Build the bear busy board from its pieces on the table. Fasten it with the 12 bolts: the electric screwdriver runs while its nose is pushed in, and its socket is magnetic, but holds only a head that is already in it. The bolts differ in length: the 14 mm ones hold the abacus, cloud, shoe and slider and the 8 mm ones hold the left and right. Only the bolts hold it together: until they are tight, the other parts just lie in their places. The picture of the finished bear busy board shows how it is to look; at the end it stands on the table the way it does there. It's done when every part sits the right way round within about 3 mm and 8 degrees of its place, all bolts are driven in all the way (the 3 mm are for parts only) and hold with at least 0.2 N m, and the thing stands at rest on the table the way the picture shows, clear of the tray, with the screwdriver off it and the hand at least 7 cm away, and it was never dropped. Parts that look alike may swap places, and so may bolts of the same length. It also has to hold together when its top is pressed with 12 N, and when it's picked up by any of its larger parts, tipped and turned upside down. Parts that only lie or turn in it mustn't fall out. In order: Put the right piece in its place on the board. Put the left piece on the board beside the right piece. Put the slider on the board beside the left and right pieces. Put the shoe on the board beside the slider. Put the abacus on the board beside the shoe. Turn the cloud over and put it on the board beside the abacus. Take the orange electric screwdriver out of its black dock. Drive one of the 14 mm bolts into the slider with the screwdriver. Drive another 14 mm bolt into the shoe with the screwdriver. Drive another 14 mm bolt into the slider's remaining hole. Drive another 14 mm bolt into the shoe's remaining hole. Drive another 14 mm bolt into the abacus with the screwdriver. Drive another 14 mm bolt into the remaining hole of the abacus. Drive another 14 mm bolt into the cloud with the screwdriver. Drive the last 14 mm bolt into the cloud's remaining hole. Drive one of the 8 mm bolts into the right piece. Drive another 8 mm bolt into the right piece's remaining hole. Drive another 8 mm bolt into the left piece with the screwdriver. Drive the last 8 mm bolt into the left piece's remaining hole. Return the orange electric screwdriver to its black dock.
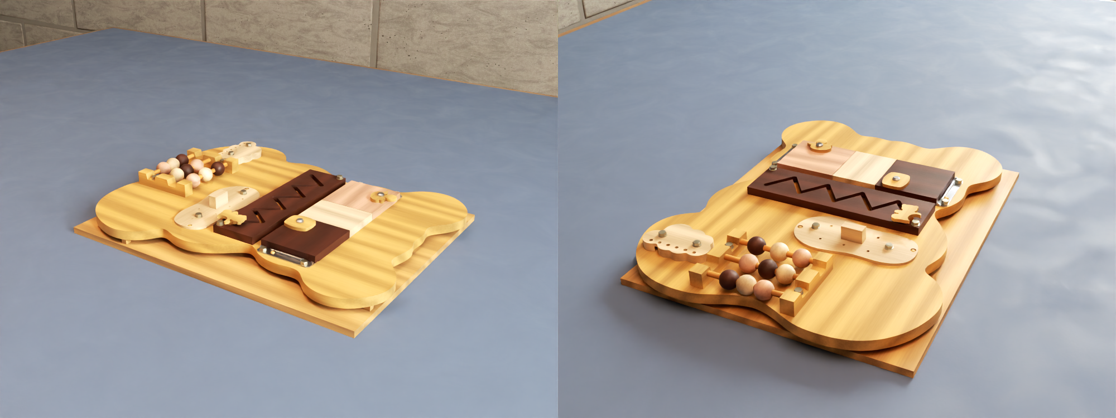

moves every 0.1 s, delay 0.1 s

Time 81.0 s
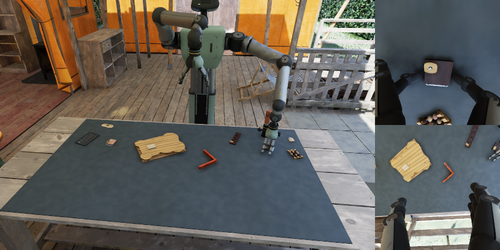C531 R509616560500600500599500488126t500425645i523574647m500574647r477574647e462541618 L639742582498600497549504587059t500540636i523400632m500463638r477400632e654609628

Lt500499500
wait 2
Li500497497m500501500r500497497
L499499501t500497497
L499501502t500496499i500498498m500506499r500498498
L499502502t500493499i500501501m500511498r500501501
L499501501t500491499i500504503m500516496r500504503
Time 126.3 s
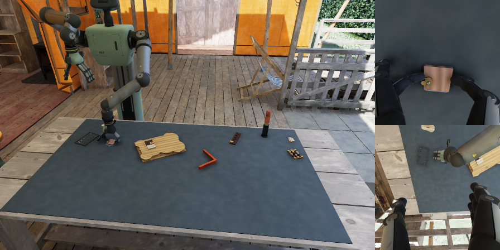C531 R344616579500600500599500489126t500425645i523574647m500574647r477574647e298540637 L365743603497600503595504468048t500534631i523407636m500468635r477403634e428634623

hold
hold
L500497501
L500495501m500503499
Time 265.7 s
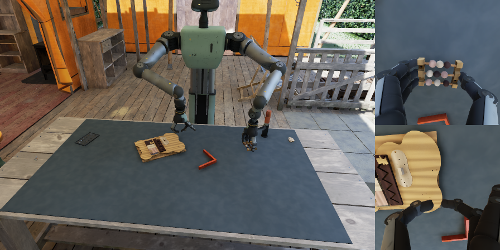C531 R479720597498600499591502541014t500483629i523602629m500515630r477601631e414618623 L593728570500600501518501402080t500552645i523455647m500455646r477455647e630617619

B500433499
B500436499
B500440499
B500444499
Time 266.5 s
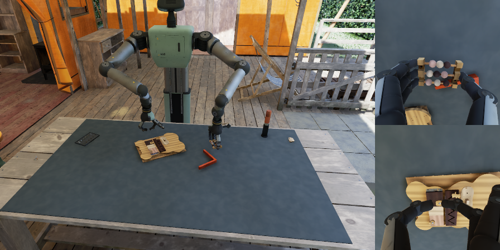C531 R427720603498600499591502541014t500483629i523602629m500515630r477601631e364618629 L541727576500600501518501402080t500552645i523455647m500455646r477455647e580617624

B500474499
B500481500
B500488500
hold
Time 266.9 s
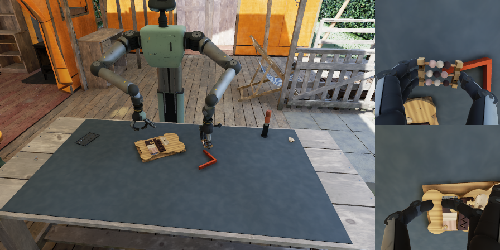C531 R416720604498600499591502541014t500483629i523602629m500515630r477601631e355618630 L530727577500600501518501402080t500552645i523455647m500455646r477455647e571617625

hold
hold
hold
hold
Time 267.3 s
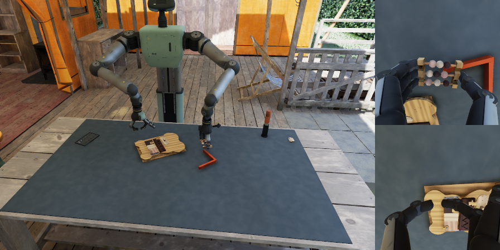C531 R416720604498600499591502541014t500483629i523602629m500515630r477601631e355618630 L530728577500600501518501402080t500552645i523455647m500455646r477455647e571616625

hold
hold
hold
hold
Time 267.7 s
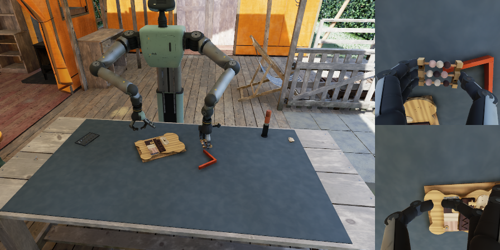C531 R416720604498600499591502541014t500483629i523602629m500515630r477601631e355618630 L530728577500600501518501402080t500552645i523455647m500455646r477455647e571617625

hold
hold
hold
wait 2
L498499502
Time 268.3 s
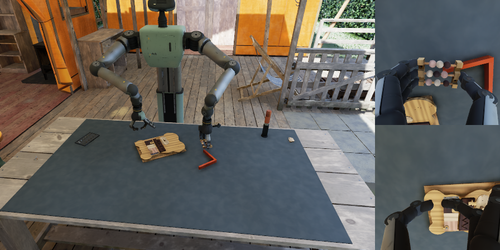C531 R416720604498600499591502541014t500483629i523602629m500515630r477601631e355618630 L530728577500600501518501402080t500552645i523455647m500455646r477455647e571617625

L496499503
L493498504500499500500
L490497505500498500500
L485496507500498500500
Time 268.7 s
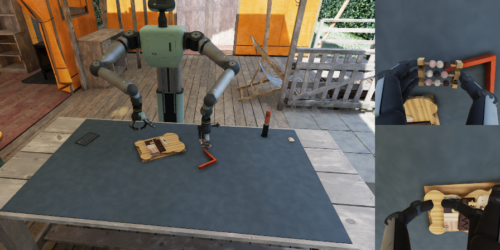C531 R416720604498600499591502541014t500483629i523602629m500515630r477601631e355618630 L527727578500600501519501402080t500552645i523455647m500455646r477455647e571617625

L482495509500498500500
L478495509500497500500
L472496510500497500500
L469495511500496500500
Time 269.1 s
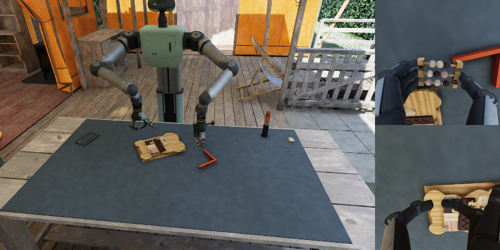C531 R416720604498600499591502541014t500483629i523602629m500515630r477601631e355618630 L517726582499600501523501403080t500552645i523455647m500455646r477455647e568618623

L469494513500496500500
L467494514500496500500r500507499
L466493514500496500500
L466493513500496500500
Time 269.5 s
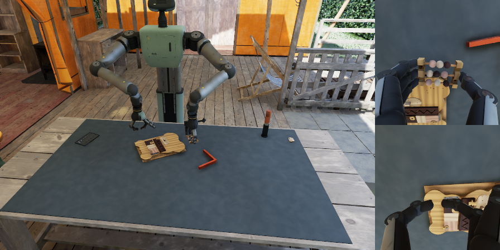C531 R416720604498600499591502541014t500483629i523602629m500515630r477601631e355618630 L503723588499600501529501404080t500552645i523455647m500455646r477455646e562621620

L468493512500496500500
L469494512500495500500
L468496513500495501500e479501488
L471499513501497500500e478496486
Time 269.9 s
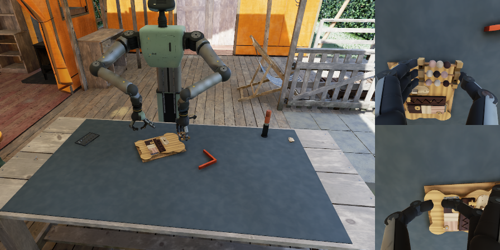C531 R416720604498600499591502541014t500483629i523602629m500515630r477601631e355619630 L489721593499600501536501407080t500552645i523455647m500455646r477455646e554623616

L476500510500497500500
L480503508500497500500
L483506508
L488507506500499500500
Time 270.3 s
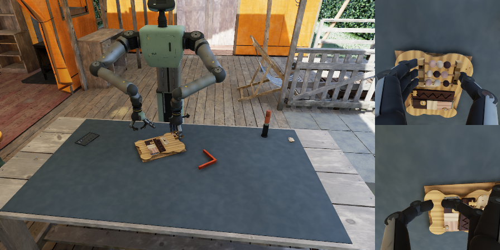C531 R416720604498600499591502541014t500483629i523602629m500515630r477601631e355618630 L480723597499600501539502408080t500552645i523455647m500455646r477455646e546624613

L492507504
L495507503500499501500
L498507503
L500506502
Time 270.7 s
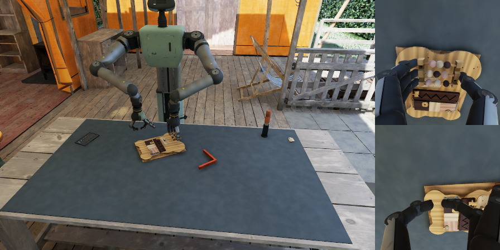C531 R416720604498600499591502541014t500483629i523602629m500515630r477601631e355618630 L477726598498600501541502409080t500552645i523455647m500455646r477455646e544627613

L500504501
hold
hold
hold
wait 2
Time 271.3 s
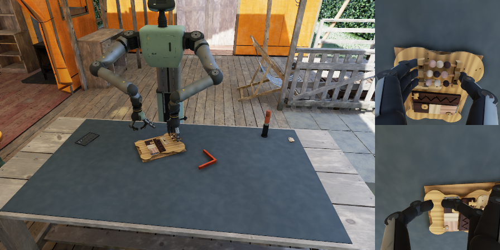C531 R416720604498600499591502541014t500483629i523602629m500515630r477601631e355618630 L477728598498600501541502409080t500552645i523455647m500455646r477455646e544627613

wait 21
L500500501
L501503500499500499500
L502506500
L502508499500501499500
L503509499
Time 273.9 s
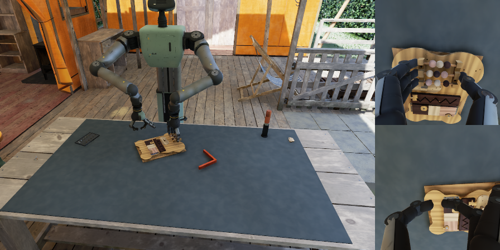C531 R416720604498600499591502541014t500483629i523602629m500515630r477601631e355618630 L478730598499600501541501409080t500552645i523455647m500455646r477455646e543628614

L503509500
L502508500
hold
hold
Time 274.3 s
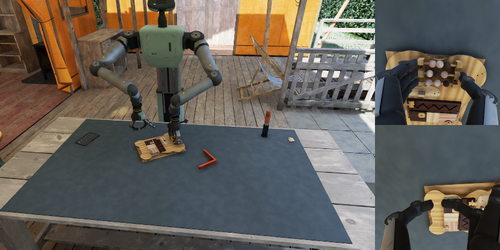C531 R416720604498600499591502541014t500483629i523602629m500515630r477601631e355618630 L479734597500600501540501408080t500552645i523455647m500455646r477455646e543630614

hold
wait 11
L500500500
L500501500
L501501500
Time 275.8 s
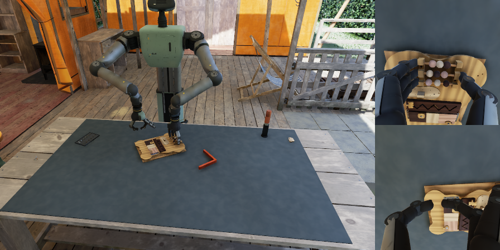C531 R416720604498600499591502541014t500483629i523602629m500515630r477601631e355618630 L479734597500600501540501408080t500552645i523455647m500455646r477455646e543630614

L501501501
L501501501
L500502501499500499500
L500502501
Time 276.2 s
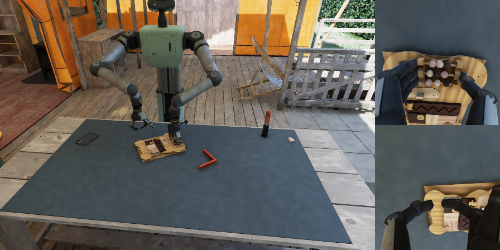C531 R416720604498600499591502541014t500483629i523602629m500515630r477601631e355618630 L479735596500600501540501408080t500552645i523455647m500455646r477455646e542630614

L500502502
L500499501
hold
hold
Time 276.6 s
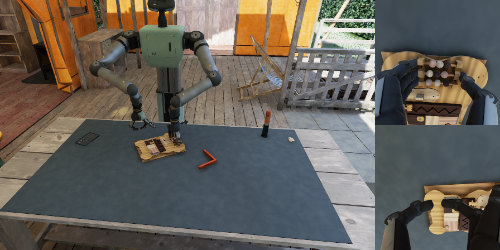C531 R416720604498600499591502541014t500483629i523602629m500515630r477601631e355618630 L479735597501600500540500408080t500552645i523455647m500455646r477455646e542630614

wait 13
Lt500492500i500505500m500504500r500505500
Lt500499500i500501500m500501500r500501500
Lt500501500i500499500m500499500r500499500
hold
Lt500501500i500499500m500499500r500499500
Li500499500m500499500r500499500
Lt500502500i500497500m500497500r500497500
Lt500502500
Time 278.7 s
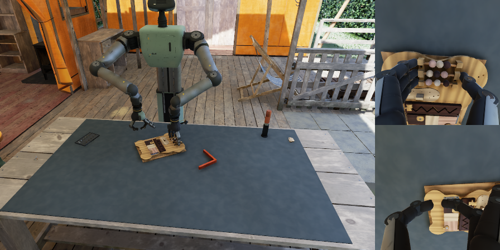C531 R416720604498600499591502541014t500483629i523602629m500515630r477601631e355618630 L479735597501600500540500408084t500555645i523453647m500453646r477453646e542630614

Lt500502500i500498500m500498500r500498500
Lt500499500m500498500r500498500
Lt500499500i500497500m500497500r500497500
Lt500501500i500495500m500495500r500495500
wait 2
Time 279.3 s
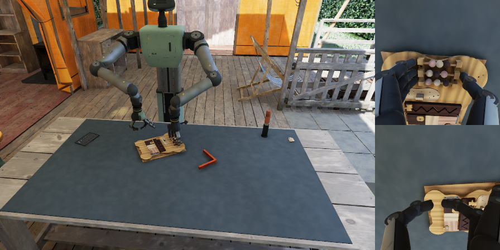C531 R416720604498600499591502541014t500483629i523602629m500515630r477601631e355618630 L479735597501600500540500408091t500556645i523447647m500447646r477447646e542630614

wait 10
L500498501
L500495501
L500491501t500499500
L500487501
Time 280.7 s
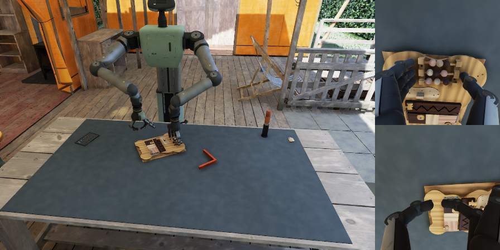C531 R416720604498600499591502541014t500483629i523602629m500515630r477601631e355618630 L479733597501600500540500408092t500556645i523446647m500446646r477446646e543630614

L501481501
L502475501
L502473501e504483493
L501475501e502478490
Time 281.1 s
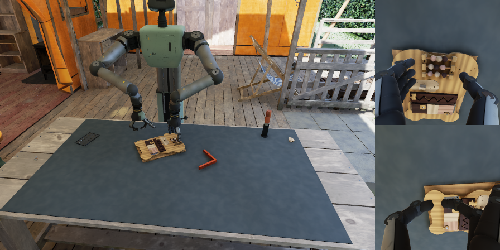C531 R416720604498600499591502541014t500483629i523602629m500515630r477601631e355618630 L479723597500600500540500408091t500555645i523446647m500446646r477446646e545624612

L500482501501501500500
L500488500e499487494
L500493501
hold
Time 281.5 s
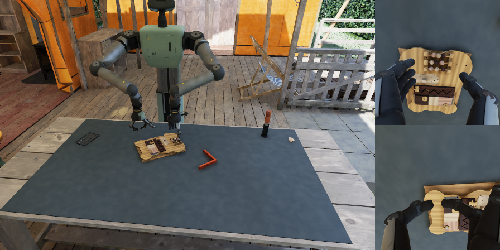C531 R416720604498600499591502541014t500483629i523602629m500515630r477601631e355618630 L479718597500600501539500408091t500555645i523446647m500446646r477446646e545618610

hold
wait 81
B500503500
B500509500
B500516500
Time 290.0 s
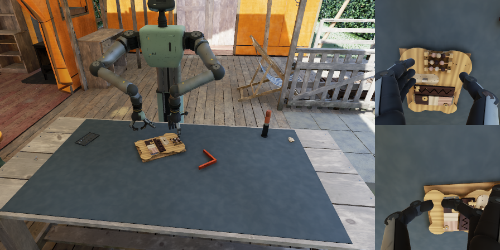C531 R417720604499600499591502541014t500483629i523602629m500515630r477601631e357618630 L480717597501600501539501408091t500555645i523446647m500446646r477446646e547618609

B500523500
B500530500
B500536500
B499542499
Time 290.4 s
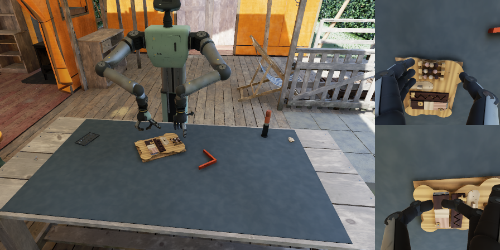C531 R430720603498600499591502541014t500483629i523602629m500515630r477601631e369618628 L493717595501600501539501408091t500555645i523446647m500446646r477446646e560618608

B499548499
B500553500
B500557500
B500561499
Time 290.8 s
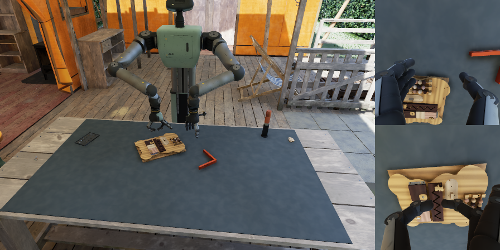C531 R453720601498600499591502540014t500483629i523602629m500515630r477601631e392618626 L516717593501600501539501408091t500555645i523446647m500446646r477446646e582618605

B500565499
B499567500
B499568500
L500499501 B500571499
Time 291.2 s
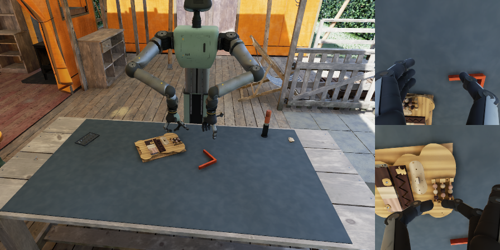C531 R482720597498600499592502540014t500483629i523602629m500515630r477601631e421618623 L545718589500600501539501408091t500555645i523446647m500446646r477446646e612618602

B500570499
B499569500
B499569500
B500568499
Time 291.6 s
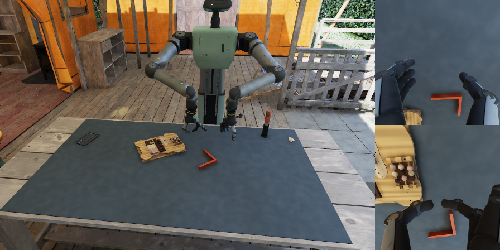C531 R513720594498600499592502540014t500483629i523602629m500515630r477601631e452618620 L576718586500600501539501408091t500555645i523446647m500446646r477446646e642618598

B500565499
B499562500
B499557500
B500552500
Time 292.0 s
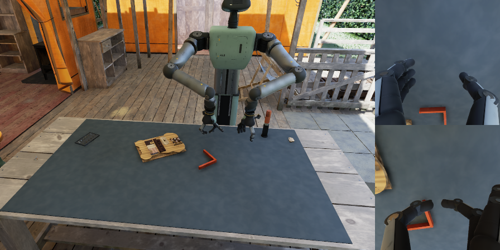C531 R540720591498600499592502540014t500483629i523602629m500515630r477601631e479618617 L604718583500600501539501408091t500555645i523446647m500446646r477446646e669618595

B500547499
B500543499
B500536500
B500530500
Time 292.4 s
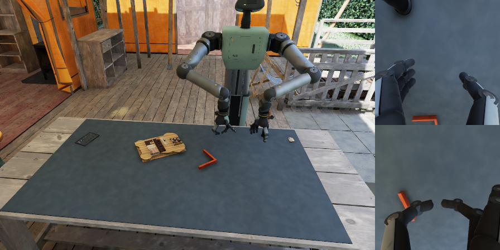C531 R559720589498600499592502540014t500483629i523602629m500515630r477601631e498618615 L622718580500600501539501408091t500555645i523446647m500446646r477446646e688618593

B500523500
B500516500
B499508500
hold
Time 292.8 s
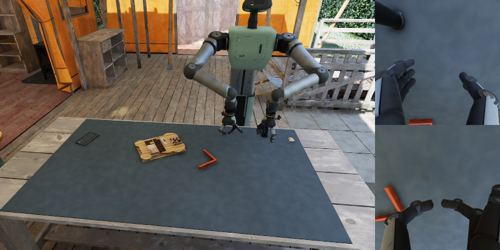C531 R567720588498600499592502540014t500483629i523602629m500515630r477601631e505618614 L630718579500600501539501408091t500555645i523446647m500446646r477446646e695618592

hold
hold
hold
hold
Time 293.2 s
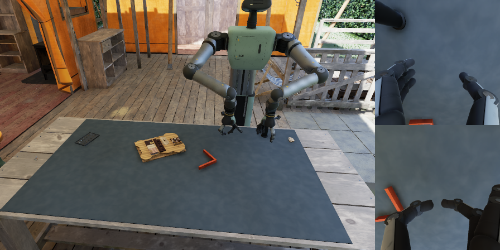C531 R566720588498600499592502540014t500483629i523602629m500515630r477601631e505618614 L629717580500600501539501408091t500555645i523446647m500446646r477446646e695618592

hold
hold
hold
hold
